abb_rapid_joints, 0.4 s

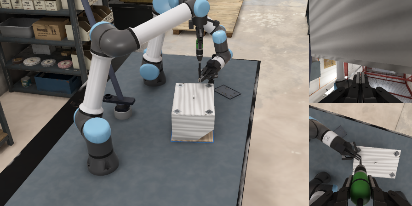R joints 44 20 56 76 90 29, 414 114 418, 1 0 -100, 27 -96 0, 35. L joints -10 14 115 51 30 10, 423 135 206, -34 -93 -10, 94 -34 0, 2. Camera 736 -1582 1143, -28 80 -53, 95 29 -6
T_ROB_R: MoveAbsJ [44.4,20.1,55.9,76.1,90.0,28.7], vmax, fine, tool0;
T_ROB_R: g_MoveTo 34.8;
T_ROB_L: MoveAbsJ [-9.7,14.3,114.6,50.6,30.1,10.3], vmax, fine, tool0;
T_ROB_L: g_MoveTo 1.6;

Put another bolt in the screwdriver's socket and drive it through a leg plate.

T_ROB_R: MoveAbsJ [44.4,19.9,56.6,76.7,90.1,35.7], vmax, fine, tool0;
T_ROB_R: g_MoveTo 25.0;
T_ROB_L: MoveAbsJ [-9.7,14.3,114.6,50.5,30.1,10.3], vmax, fine, tool0;
T_ROB_L: g_MoveTo 0.0;
